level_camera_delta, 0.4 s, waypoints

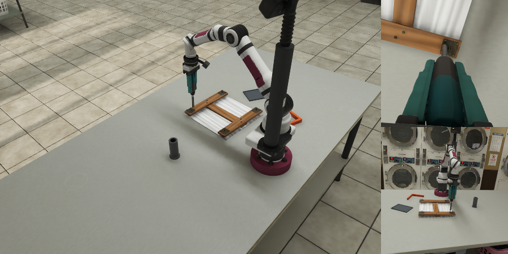R -30 819 1322, -1 100 0, -61 0 -79, 27. Camera 975, -3 62 78, 100 5 0

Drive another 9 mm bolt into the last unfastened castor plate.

R505511496500500500473
